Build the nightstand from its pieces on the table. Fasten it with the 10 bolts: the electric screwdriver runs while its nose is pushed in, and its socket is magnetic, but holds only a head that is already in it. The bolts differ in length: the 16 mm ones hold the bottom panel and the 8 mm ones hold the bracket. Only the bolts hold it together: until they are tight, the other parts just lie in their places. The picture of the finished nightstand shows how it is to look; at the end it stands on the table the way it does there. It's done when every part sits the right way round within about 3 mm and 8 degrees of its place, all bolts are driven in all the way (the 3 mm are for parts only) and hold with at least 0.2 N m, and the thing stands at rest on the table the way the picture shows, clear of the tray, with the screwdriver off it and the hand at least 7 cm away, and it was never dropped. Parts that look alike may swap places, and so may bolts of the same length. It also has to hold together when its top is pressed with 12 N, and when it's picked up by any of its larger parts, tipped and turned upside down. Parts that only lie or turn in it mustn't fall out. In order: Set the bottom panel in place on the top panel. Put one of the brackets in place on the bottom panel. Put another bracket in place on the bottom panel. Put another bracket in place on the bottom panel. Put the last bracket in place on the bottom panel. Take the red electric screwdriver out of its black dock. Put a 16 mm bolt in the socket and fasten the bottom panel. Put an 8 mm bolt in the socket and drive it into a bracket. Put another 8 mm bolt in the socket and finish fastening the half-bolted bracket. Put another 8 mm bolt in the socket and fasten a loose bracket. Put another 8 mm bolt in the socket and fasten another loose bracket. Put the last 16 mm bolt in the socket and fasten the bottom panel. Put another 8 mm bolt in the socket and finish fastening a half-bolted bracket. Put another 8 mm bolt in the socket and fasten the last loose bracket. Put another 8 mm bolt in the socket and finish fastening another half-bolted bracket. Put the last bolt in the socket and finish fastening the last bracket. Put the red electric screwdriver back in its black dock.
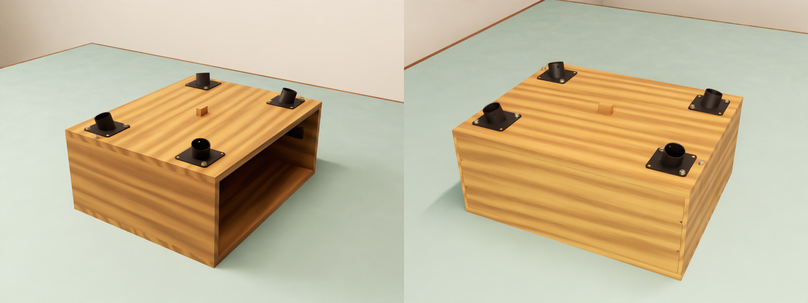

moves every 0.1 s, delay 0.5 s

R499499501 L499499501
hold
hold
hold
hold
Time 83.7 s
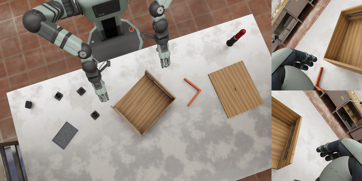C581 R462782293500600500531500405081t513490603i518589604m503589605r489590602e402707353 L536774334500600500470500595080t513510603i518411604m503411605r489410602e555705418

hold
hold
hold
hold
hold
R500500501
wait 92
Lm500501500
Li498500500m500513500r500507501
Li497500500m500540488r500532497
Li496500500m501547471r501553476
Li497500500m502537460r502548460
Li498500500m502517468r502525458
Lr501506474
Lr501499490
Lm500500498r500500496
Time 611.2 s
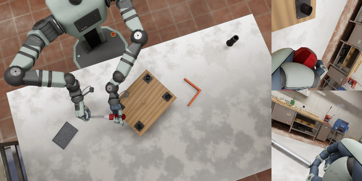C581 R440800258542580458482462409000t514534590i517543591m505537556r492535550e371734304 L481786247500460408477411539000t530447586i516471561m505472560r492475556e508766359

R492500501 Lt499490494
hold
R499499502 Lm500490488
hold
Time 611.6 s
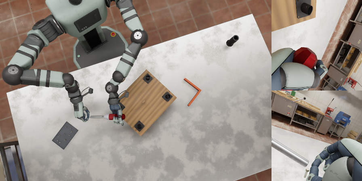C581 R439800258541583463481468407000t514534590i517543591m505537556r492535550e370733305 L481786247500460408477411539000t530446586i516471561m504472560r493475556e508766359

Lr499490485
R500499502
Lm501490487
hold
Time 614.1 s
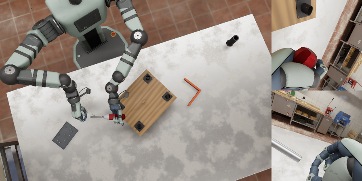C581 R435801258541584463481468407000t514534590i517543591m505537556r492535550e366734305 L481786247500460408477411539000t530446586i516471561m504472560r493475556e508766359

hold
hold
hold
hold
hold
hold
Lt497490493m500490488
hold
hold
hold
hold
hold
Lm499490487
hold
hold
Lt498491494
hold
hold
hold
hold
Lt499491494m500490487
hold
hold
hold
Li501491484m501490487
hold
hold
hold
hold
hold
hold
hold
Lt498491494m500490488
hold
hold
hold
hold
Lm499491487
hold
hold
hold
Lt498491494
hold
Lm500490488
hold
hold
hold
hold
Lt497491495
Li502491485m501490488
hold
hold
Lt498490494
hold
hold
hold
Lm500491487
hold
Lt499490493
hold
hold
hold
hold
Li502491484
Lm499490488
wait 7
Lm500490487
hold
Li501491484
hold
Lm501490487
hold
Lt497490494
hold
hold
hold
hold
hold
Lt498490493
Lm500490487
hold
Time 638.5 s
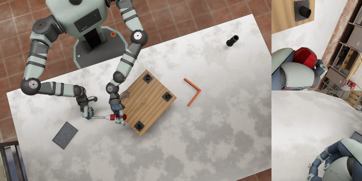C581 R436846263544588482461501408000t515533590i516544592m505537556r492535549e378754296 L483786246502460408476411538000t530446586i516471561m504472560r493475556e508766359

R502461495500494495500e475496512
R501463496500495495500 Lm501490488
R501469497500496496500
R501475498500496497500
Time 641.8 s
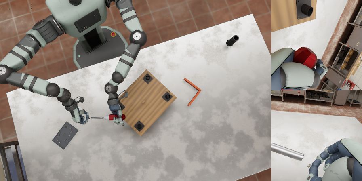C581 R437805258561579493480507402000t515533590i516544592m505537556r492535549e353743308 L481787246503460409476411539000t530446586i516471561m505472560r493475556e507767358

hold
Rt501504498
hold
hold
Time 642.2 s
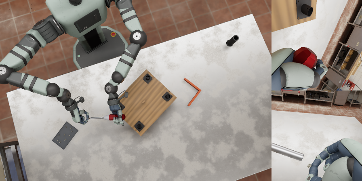C581 R437805258561579493480507402000t515533591i516544592m505537556r492535549e353743308 L481787246503460409476411539000t530446586i516471561m505472560r493475556e507767358

Lm499490488
hold
hold
Li502491484
hold
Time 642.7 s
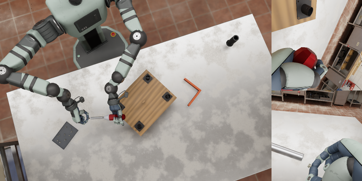C581 R437805258561579493480507402000t515533591i516544592m505537556r492535549e353743308 L481787246503460409476411539000t530446586i516471561m505472560r493475556e507767358

hold
hold
Lm500490487
hold
hold
Lm501490488
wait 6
R500499502500499500500
R500499501500498499500
R500499501500497497500
R499499501500496496500 Lm499490488
R499498501500494494500
R499498501500492492500
R499498500500490491500
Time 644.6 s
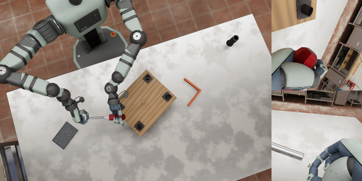C581 R437805258561579494481507402000t515533591i516544592m505537556r492535549e352743308 L481787246503460409476411539000t530446586i516471561m505472560r493475556e507767358

R500497500500490491500
R500497500500490491500
R500498500500490491500
R499498500500490491500
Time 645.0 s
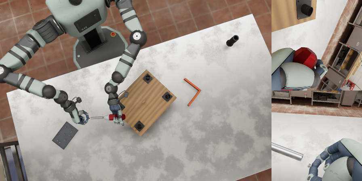C581 R437804257567574498489508401000t515533591i516544592m505537556r492535549e348747310 L481787246502460409476411539000t530446586i516471561m504472560r493475556e507767358

R499498500500490491500 Lm500490487
R500497500500490491500 Lt499491494
R500498500500491491500
R500498500500492492500 Lm501490488
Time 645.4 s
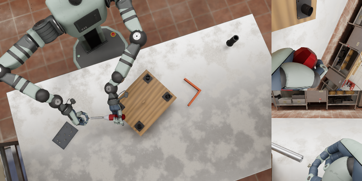C581 R437803257576565509505509400000t515533591i516544592m505537556r492535549e341754313 L481787246502460409476411539000t530446586i516471561m504472560r493475556e507767358

R500498501500493494500
R501498502500495496500
R500498502500497497500
hold
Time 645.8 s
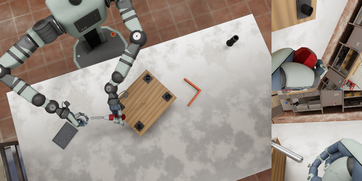C581 R437803257581554521521507402000t515533591i516544592m505537556r492535549e339758314 L481787246503460409476411539000t531446586i516471561m504472560r493475556e507767359

R500499501
hold
hold
Lt498491494m500490488
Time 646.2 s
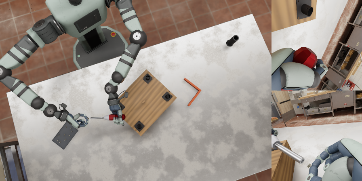C581 R438802257583548529530505405000t515533591i516544592m505537556r492535549e339759314 L481787246503460409476411539000t531446586i516471561m505472560r493475556e507767359

hold
hold
Lt497491495
Rt500504498 Lm499490488
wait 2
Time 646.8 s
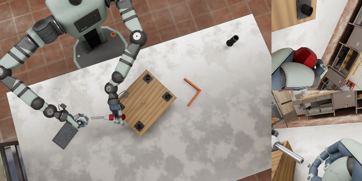C581 R438802257583547529530505405000t515533591i516544592m505537556r492535549e340759314 L481787246503460409476411539000t531446586i516471561m505472560r493475556e507767359

hold
hold
hold
hold
hold
Lm500490487
hold
hold
Lm501490488
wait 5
Lt498490494
hold
Lm500490488
hold
hold
hold
Lm499490488
hold
hold
hold
Lt499490493
hold
hold
hold
Lm501490487
Lt498490493
hold
hold
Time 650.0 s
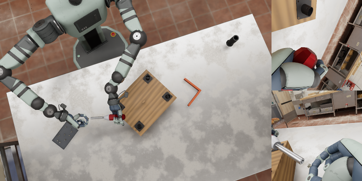C581 R438802257583547529530505405000t515533591i516544592m505537556r492535549e340759314 L481787246503460409476411539000t531446586i516471561m505472560r493475556e507767359

hold
R500499502501499500500
R500499502503499500500 Lm500490488
R500499502505499500500
R500498502506499500500 Lt497491494
R500499502509498501500
R501499502510498501500
R501499502511498500500
R500499502511497500500
R500498502510498500500
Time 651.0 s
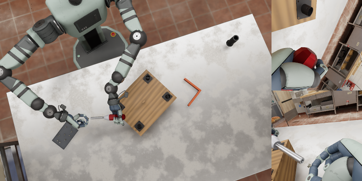C581 R438802257583546531531508405000t515533591i516544592m505537556r492535549e340758313 L481787246503460409476411539000t531446586i516471561m505472560r493475556e507767359

R500498502507499501500 Lm499490488
R500499502505499501500
R500499502503499500500
hold
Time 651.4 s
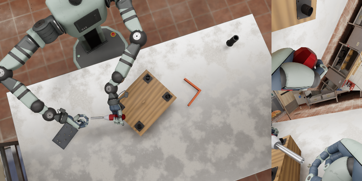C581 R438802257582541541534523409000t515534591i516544592m505537556r492535549e342757312 L481787246503460409476411539000t530446586i516471561m505472560r493475556e507767359

hold
Lm500490488
Li501491485
hold
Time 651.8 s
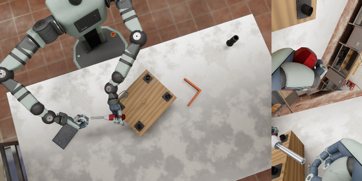C581 R438802257580536547536533413000t515534591i516544592m505537556r492535549e345756310 L481787246503460409476411539000t530446586i516471561m504472560r493475556e507767359

hold
hold
Lm501490488
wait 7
Lt499491494i502491484
Lm500490488
hold
hold
hold
hold
hold
hold
Lm499490487
hold
hold
hold
Lt498491495
hold
Lm500490488
hold
hold
hold
Lt497490494
hold
Lm501490488
hold
hold
hold
hold
Lt498490493
Lm500490488
hold
hold
hold
hold
hold
Ri500497499
Lm499490488
hold
hold
hold
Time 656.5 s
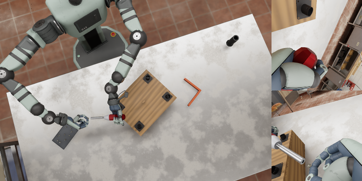C581 R438802257580535548537534413000t515534591i516544592m505537556r492535549e345756310 L481787246503460409476411539000t530446586i516471561m505472560r493475556e507767359

hold
hold
Lm500490488
Lr500490487
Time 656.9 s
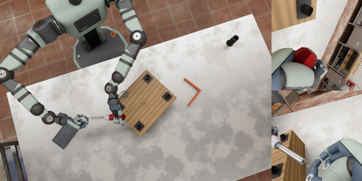C581 R438802257580535548537534413000t515534591i516544592m505537556r492535549e345756310 L481787246503460409476411539000t530446586i516471561m504472560r493475556e507767359

hold
hold
Lt499491494
Lm501490488
Lr499490486
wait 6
Lm500490487
hold
Lt498491494
Lm499490488
hold
hold
Lt497491494r499490486
hold
hold
Ri501497498
hold
hold
Lm501490488
hold
hold
hold
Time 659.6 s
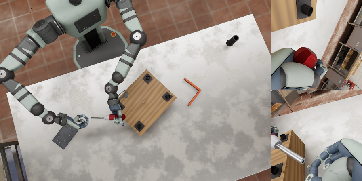C581 R438802257580535548537534413000t515534591i516544592m505537556r492535549e345756310 L481787246503460409476411539000t530446586i516471561m504472560r493475556e507767359

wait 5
Lm500490487
hold
hold
hold
Lm499490488
hold
hold
Lt498491494
Rt501504497
Lr499490485
Rt501504498
Lm500490487
hold
hold
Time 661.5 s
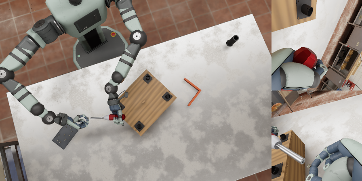C581 R438802257580535548537534413000t515534591i516544592m505537556r492535549e345756310 L481787246503460409476411539000t530446586i516471561m504472560r493475556e507767359

Lm501490488
hold
hold
Lt499491494
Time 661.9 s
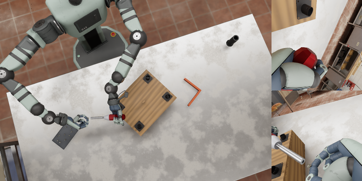C581 R438802257580535548537534413000t515534590i516544592m505537556r492535549e345756310 L481787246503460409476411539000t530446586i516471561m504472560r492475556e507767359

hold
hold
Lr499490486
Lm500490488
hold
hold
hold
hold
hold
Lt498491495m499490488
hold
hold
hold
Lt497490494
Lm500490488
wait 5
Lm501490488
hold
hold
hold
R500498502501500500500
R502498502502500500500 Lt498490493m500490488
R504497502504501501500
R505496502506501501500
R505496501505501501500
R504498501
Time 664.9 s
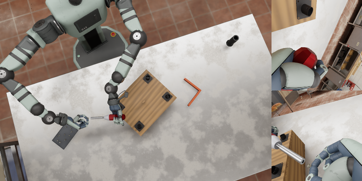C581 R438802257580535548537534413000t515534590i516544592m505537556r492535549e345756310 L481787246503460409476411539000t530446587i516471561m505472560r492475556e507767359

R503499502501500500500
R502500502
R502500502
R502500502
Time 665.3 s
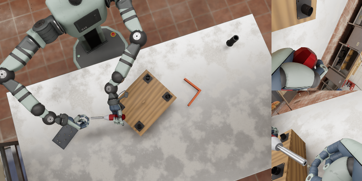C581 R439801258581533549536539415000t515534590i516544592m505537556r492535549e346755309 L481787246503460409476411539000t530446586i516471561m505472560r492475556e507767359

R502500502499500502500 Lm499490488
R502499502499500505500t502504498 Lr500490486
R501497502500500509500
R501497502500500512500
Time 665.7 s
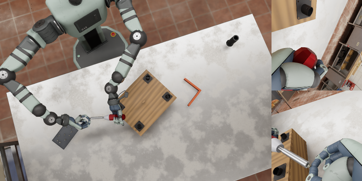C581 R440801258581532550535542416000t515534590i516544592m505537556r492535549e347754308 L481787246503460409476411539000t530446586i516471561m505472560r492475556e507767359

R500497502500500513500 Lm500490488
R500497502499501514500t501504498
R500497502499501514500 Lr499490486
R501497502500500515500
